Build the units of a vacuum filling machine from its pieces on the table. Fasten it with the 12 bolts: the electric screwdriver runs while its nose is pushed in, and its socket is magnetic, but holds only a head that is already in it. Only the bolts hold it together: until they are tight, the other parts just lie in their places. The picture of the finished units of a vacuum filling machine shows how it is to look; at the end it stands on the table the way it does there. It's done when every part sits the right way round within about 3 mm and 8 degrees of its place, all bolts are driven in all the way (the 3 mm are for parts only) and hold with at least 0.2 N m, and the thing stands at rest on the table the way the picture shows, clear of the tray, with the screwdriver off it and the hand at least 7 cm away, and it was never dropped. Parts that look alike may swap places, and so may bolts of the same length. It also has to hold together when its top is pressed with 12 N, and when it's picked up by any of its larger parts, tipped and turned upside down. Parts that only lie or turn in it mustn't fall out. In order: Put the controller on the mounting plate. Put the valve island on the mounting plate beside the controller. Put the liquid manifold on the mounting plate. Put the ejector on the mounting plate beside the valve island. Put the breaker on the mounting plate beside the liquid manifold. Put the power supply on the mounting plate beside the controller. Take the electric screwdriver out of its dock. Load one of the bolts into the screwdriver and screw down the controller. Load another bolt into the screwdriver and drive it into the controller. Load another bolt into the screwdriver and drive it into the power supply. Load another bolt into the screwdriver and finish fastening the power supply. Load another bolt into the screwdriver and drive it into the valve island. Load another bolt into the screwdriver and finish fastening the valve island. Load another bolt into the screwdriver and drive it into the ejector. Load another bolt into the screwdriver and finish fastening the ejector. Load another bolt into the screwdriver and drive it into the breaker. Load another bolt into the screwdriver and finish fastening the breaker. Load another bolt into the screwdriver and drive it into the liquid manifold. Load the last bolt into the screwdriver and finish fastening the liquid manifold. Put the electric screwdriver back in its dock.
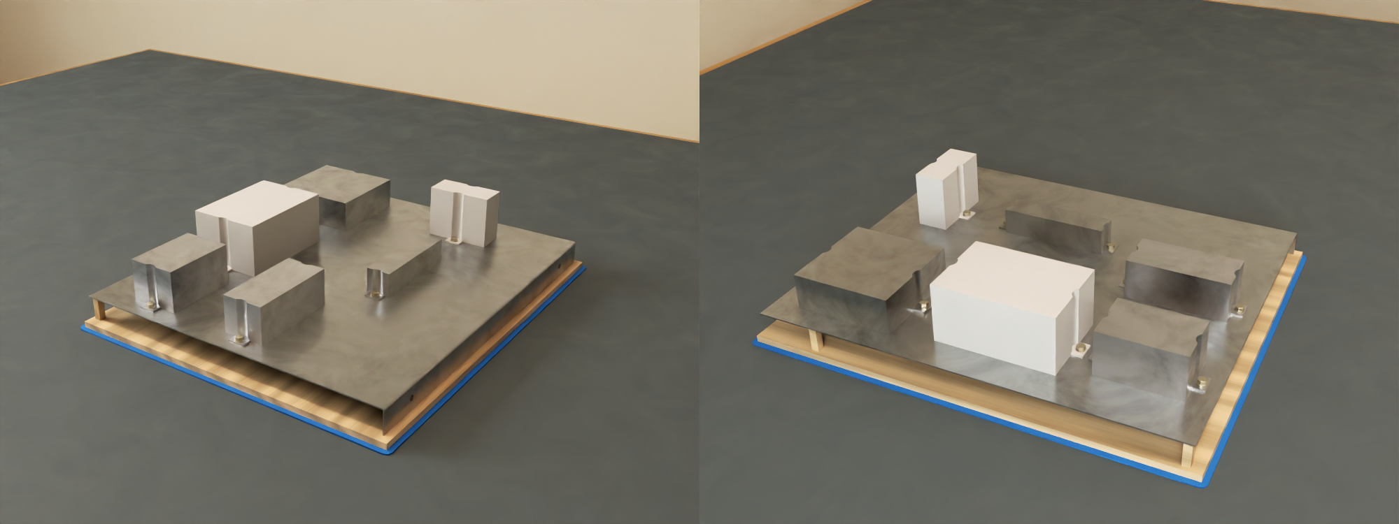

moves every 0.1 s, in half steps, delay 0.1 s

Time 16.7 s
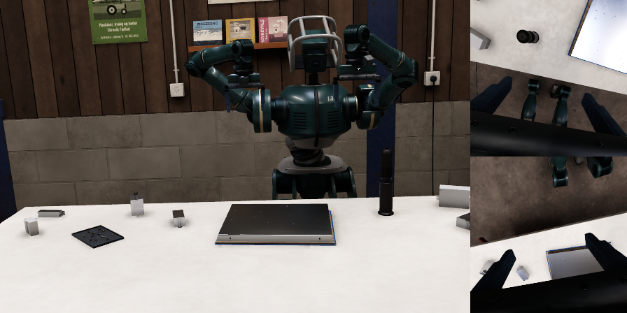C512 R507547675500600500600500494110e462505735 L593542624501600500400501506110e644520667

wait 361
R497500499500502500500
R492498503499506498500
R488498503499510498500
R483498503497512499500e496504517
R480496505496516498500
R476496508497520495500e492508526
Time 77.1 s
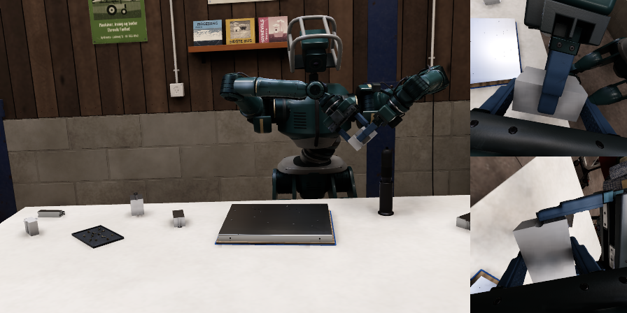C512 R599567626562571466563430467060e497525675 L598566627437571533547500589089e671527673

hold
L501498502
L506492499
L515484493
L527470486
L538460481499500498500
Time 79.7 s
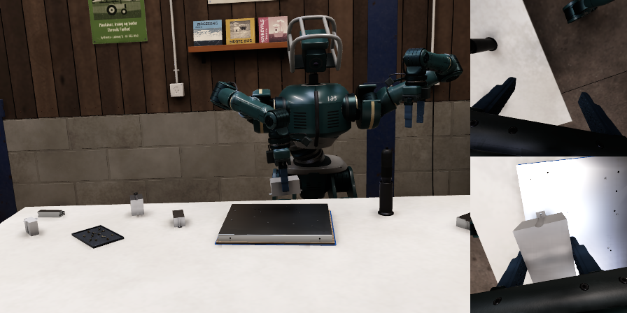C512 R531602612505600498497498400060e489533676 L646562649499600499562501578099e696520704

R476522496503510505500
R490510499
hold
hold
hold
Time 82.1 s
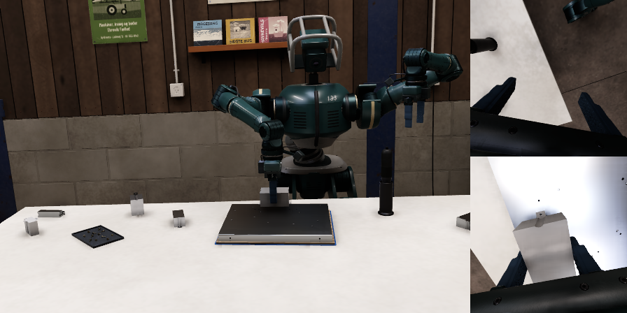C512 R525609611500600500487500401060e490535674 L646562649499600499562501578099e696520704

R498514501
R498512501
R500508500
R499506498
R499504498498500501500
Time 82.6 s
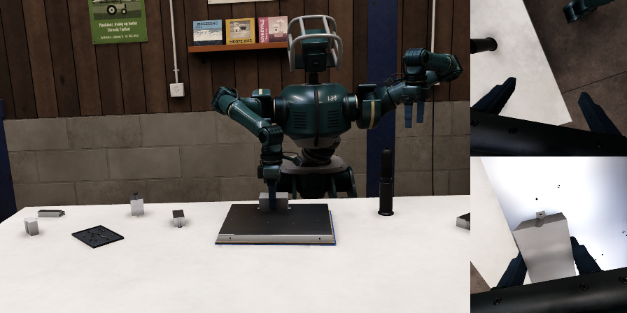C512 R524613611500600500487500401060e489537674 L646562649499600499562501578099e696520704

hold
R499506498
hold
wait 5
R499504498500500500514
R499504498500500500512
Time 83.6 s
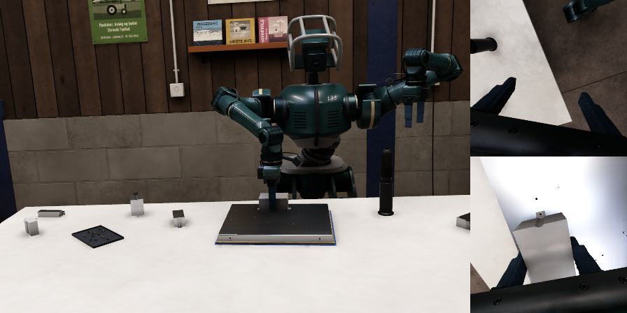C512 R524613611500600500487500401060e489537674 L646562649499600499562501578099e696520704

hold
hold
hold
R500492500
R501480502
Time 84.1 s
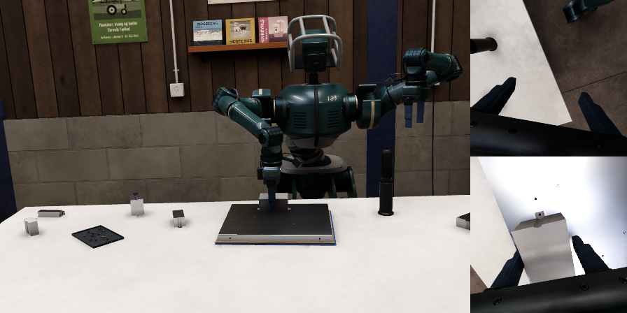C512 R524614611500600500487500401072e490537674 L646562649499600499562501578099e696520704

R502466503
R502456503
R501452502
R502454499
R502468499
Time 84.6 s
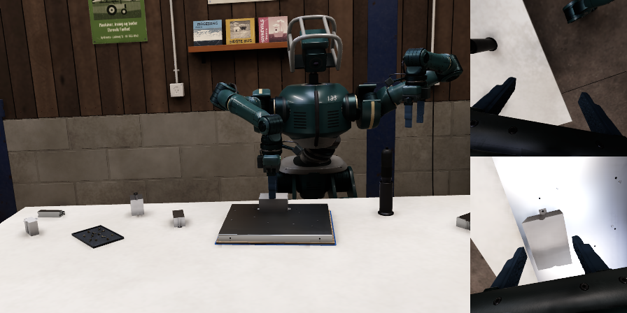C512 R524603611500600500487500401072e489533675 L646562649499600499562501578099e696520704

R500482500
hold
hold
R500500500
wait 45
B501497500
B503494500
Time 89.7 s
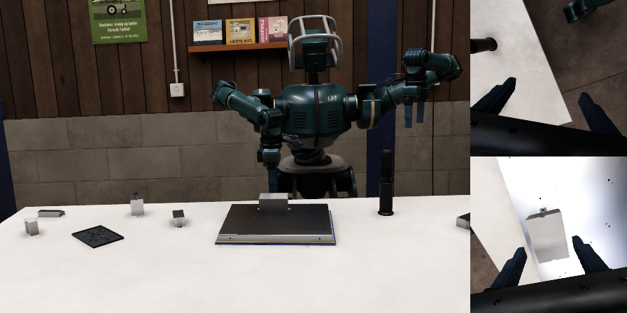C512 R524600611500600500487500401072e489531676 L646562649499600499562501578099e696520704

B505490500
B506486500
B508482499
B510479499
B511477500
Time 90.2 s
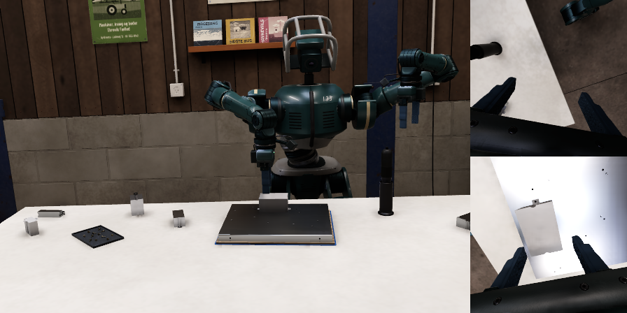C512 R518600609500600500487500401072e483531674 L640562646499600499562501578099e690520702

B512474500
B513471499
B515468499
B516466499
B516465499
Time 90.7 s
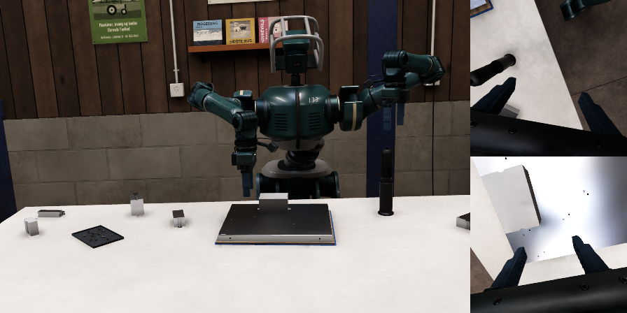C512 R503600603500600500487500401072e468531668 L625562640499600499562501578099e675520695

B517463499
B518462500
B518461500
B518461499
B518460499
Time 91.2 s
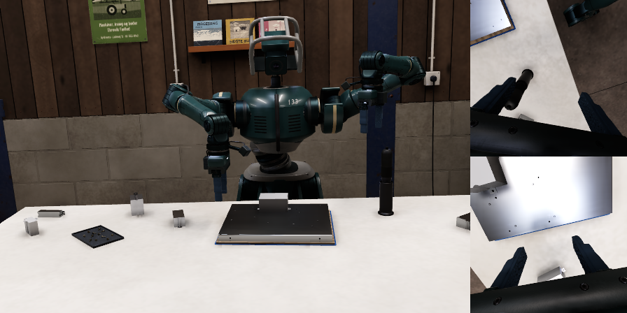C512 R484600596500600500486500401072e447531661 L606562633499600499563501578099e654520687

B518460499
B518461499
B518462499
B517463499
B516465500
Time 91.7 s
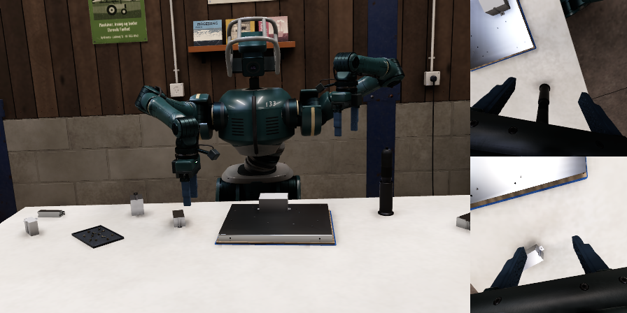C512 R460600588500600500486500401072e425531653 L582562624499600499563501578099e633520679

B515467500
B514470499
R500500500 B513472499
B512475499
B510478500
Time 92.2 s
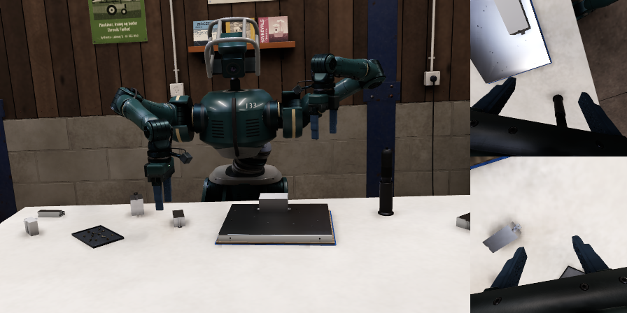C512 R443600582500600500486500401072e407531646 L566562618499600499563501578099e615520672

B509481500
B507484500
B506488500
B504492500
B502496500
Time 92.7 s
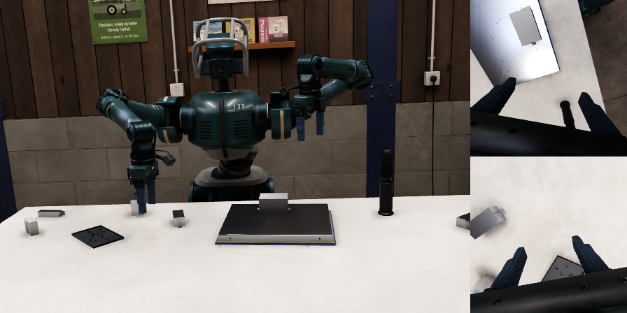C512 R431600577500600500486500401072e397531643 L554562613499600499563501578099e605520668

hold
hold
hold
hold
hold
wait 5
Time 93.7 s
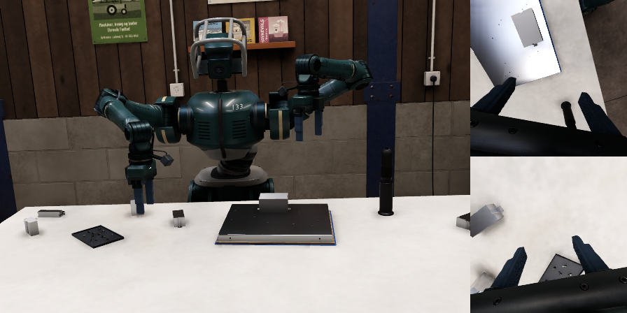C512 R431600577500600500486500401072e396531642 L553562613499600499563501578099e604520668

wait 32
R497500511501506502500
R492500526503516501496
R483498548506530501500
R475494567509542504494
R472494581510548505500e451482539
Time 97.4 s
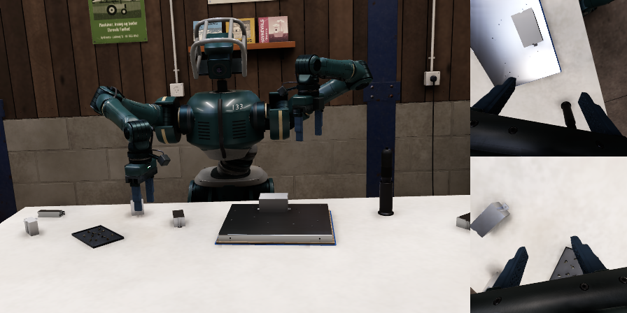C512 R429600583499600502474502403068e393529645 L553562613499600499563501578099e604520668

R472494583510550505496
R471496586511552507500e449494543
R472498588510554508497e446506543
R471498586511554510500
R473496585511554510497e456504543
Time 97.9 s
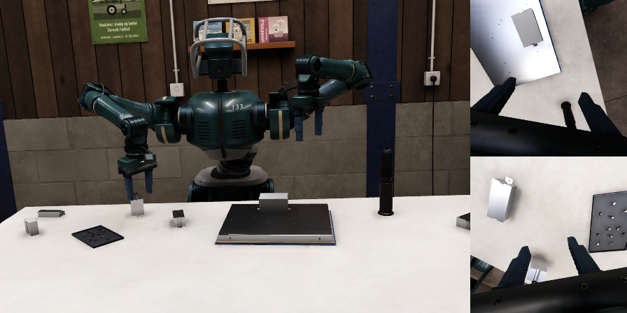C512 R421599607496599512430506429059e379527656 L553562613499600499563501578099e604520668

R472494583510552513500
R469494580510550513500e456518546
R474502568507542512500
R479512550505532509500
R490514530503518505500
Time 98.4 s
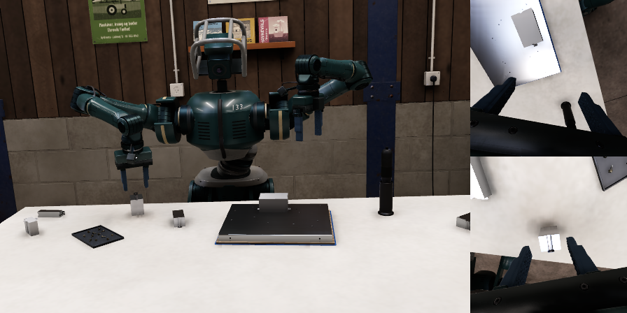C512 R414598626494598521407502463056e368530668 L553562613499600499563501578099e604520668

R497512514504508502503
R499508503
R500504500500500500496
hold
hold
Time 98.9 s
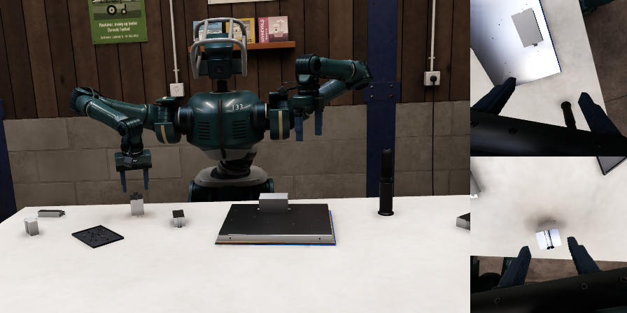C512 R413601630494597523404501472054e366531670 L553562613499600499563501578099e604520668

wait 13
R500502500
R498510501
R498520504e494516499
R498530508e489530497
R500538512
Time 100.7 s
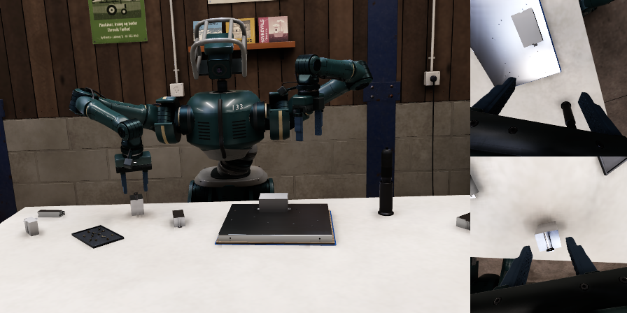C512 R413603630494597523404501472054e366532670 L553562613499600499563501578099e604520668

R500540512
R499536510
R498530508
R498520504
R498510501
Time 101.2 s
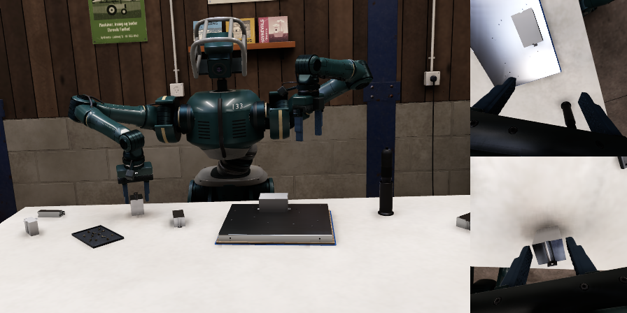C512 R412612633494597523404501472054e364538669 L553562613499600499563501578099e604520668

R500504500
hold
hold
R500500500502500499473
hold
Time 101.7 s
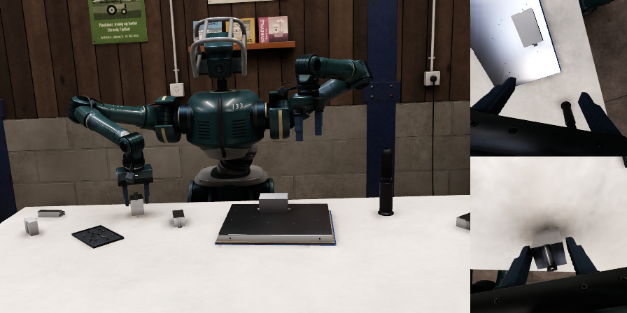C512 R412614633494597523404501472054e364538669 L553562613499600499563501578099e604520668

hold
hold
hold
hold
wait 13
R500496500 L494500499501498502503
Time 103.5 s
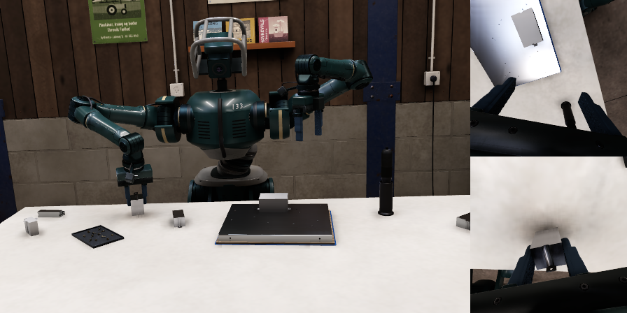C512 R412614633494597524404501471040e364538669 L553562613499600499563501578099e604520668

R500486500 L479502496501494506500
R502472499 L457506496502490515489
R509456495498494497500 L431510498503482524500
R523446491497486488500 L409514497506474532484
R547448481492476476500 L397518493509472537500
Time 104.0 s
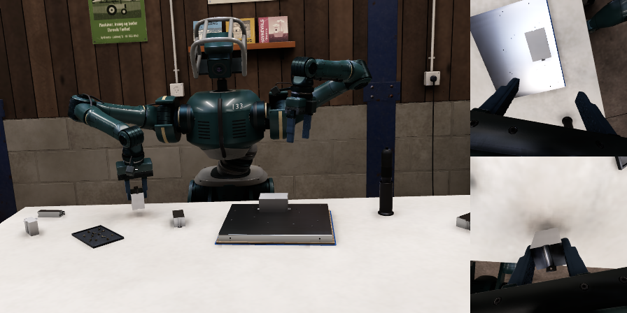C512 R414607633496597522405503469040e364537670 L542564612486599501554507584085e602519665

R569454474488466465500 L395518490510472539491
R584456469484456458500 L395518490511470538500e481504474
R592456469483454457500e511500484 L391516492514472538492
R594454466478454457500 L393514493517474539500
R596452462474454457500 L395512494517474539492
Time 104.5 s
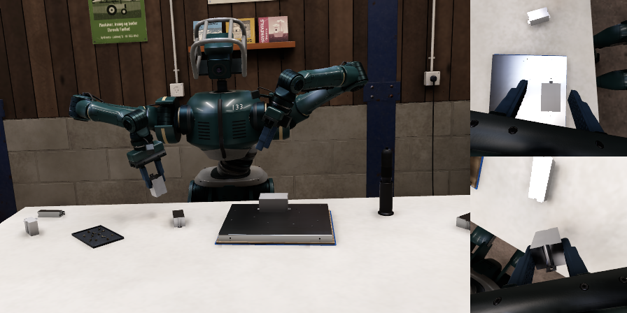C512 R433595625522597513427526436040e365536668 L514568610454589503527511596065e597520657

R596454464469456458500 L397512493518476536500
R591454465468458459500e514508477 L404514493517478532500
R589456466464458461500 L421518494513484525500
R588458467461460463500 L443520500508490516500
R589460469459462464500 L468518501
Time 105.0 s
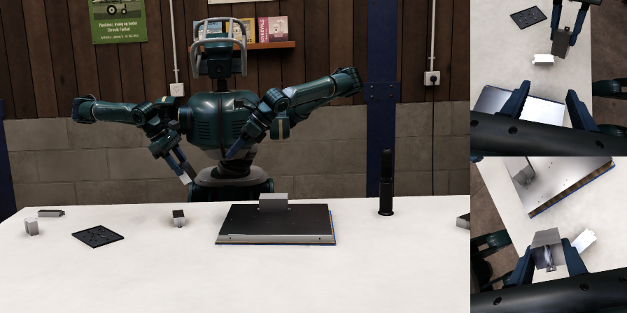C512 R458583616553585502469521407040e369538662 L490572608431572504507501600057e591524648

R585466471464468468500 L486510500500498504503
R573482478472478477500 L497504499
R554496485482486485500 L500500500500500500497
R530504491490494492500
R513504494 L500500500
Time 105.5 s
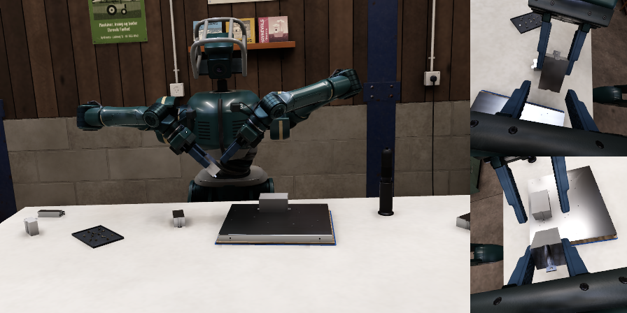C512 R475578610569572496493501400040e375543654 L487574608429571504506500600055e589525645

hold
hold
hold
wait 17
L496504500
L491508501
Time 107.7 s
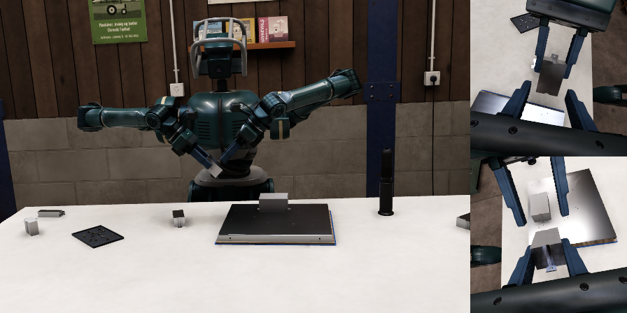C512 R477579610570571495493500400040e376544653 L487574608429571504506500600054e589525645

L485516502498502501500
L477524505
L473528505
L472526503
L476522503
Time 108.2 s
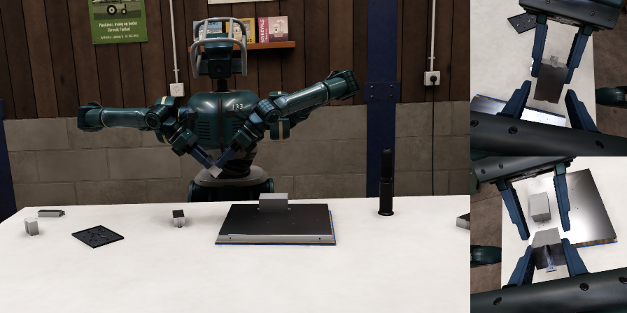C512 R477579610570571495493500400040e376544653 L482579609429570504507501600054e586526642

L480520503
L488512500
L493506500
L497502499
hold
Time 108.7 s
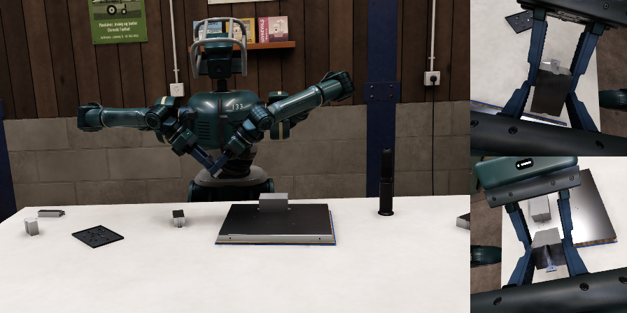C512 R477579610570571495493500400040e376544653 L478583609429570504507501600054e582526640

L500500500500500500473
hold
hold
hold
hold
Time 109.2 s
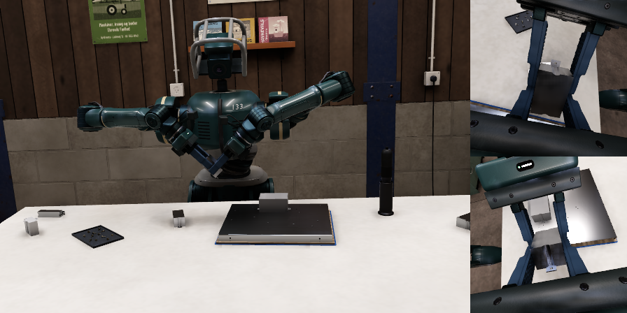C512 R477579610570571495493500400040e376544653 L478583609429570504507501600040e582526639

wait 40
R500500500500500500514
R500500500500500500512
hold
hold
R496496500
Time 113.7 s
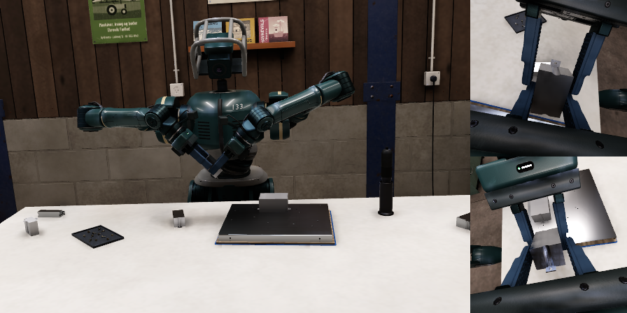C512 R477579610570571495493499400052e376544653 L478584609429571504507501600040e582526639

R487490501e494492509
R477478500
R466466502
R455464504503502501504
R443472507507506503500
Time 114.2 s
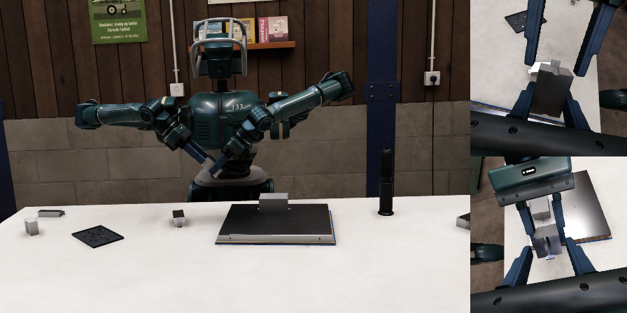C512 R471573610570571495493500400052e373542656 L478583609429571504507501600040e582527639

R432490512511510507500 L507504500500500496500
R416508517518518510500 L518512503498500485500
R408522519522524512504e461500555 L535522507497502469500
R406530523523526514500 L551530511495504454500
R406534523524526516503 L566536511494504440500
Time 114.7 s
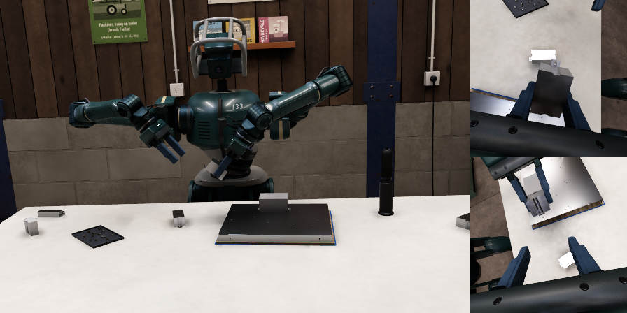C512 R450574614564577495477513403060e364542668 L483587610441581503508501600040e580522641

R405534521522526517500 L572540510493504436500
R403530522521528515504 L569540509494504438500
R404530524521530515500 L562542509495504442500e423454508
R405530521519530516503 L549546507495502454500
R406528518518530517500e484508547 L532548506498502473500
